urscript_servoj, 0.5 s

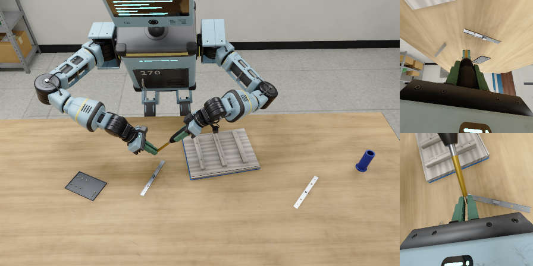R joints 119 37 -107 106 -75 37 -32, 485 -28 843, 1 64 -77, 100 -1 0, 7. L joints 91 43 -56 109 98 -71 133, 488 81 937, -2 -70 -71, 97 -19 16, 29. Torso joints 373. Base. Camera 1349 127 1871, -68 3 -73, 5 100 0
servoj([2.0782, 0.6403, -1.8675, 1.8474, -1.3035, 0.6407, -0.5525]) # right
rq_move(238) # right
servoj([1.5908, 0.7456, -0.9811, 1.9027, 1.7174, -1.2384, 2.3201]) # left
rq_move(187) # left
set_torso([0.373])
set_base([0.000, 0.000, 0.0000])

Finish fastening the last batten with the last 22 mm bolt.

servoj([2.1043, 0.7024, -1.8172, 1.7575, -1.2425, 0.8613, -0.8916]) # right
rq_move(235) # right
servoj([1.6441, 0.7816, -0.9501, 1.9093, 1.7646, -1.3200, 2.2578]) # left
rq_move(254) # left
